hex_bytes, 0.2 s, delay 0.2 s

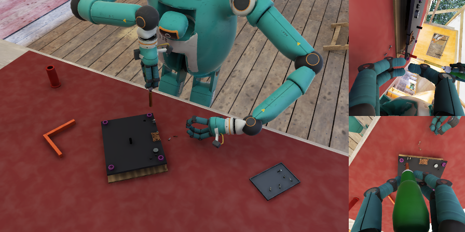R -85 672 845, -3 100 -2, 39 -1 -92, 18, tips 0 -17 145, 12 21 146, -12 14 146. L 51 838 781, -94 27 19, -29 -95 -13, 4, tips 0 11 129, 12 -10 131, -12 -10 131. Base. Camera 918, 0 70 71, 100 -1 0

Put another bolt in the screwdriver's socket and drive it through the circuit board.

676640821800800800FA28008008008008008008008008007F27C984A9F1795B37F69800800800800800800800800800800800800
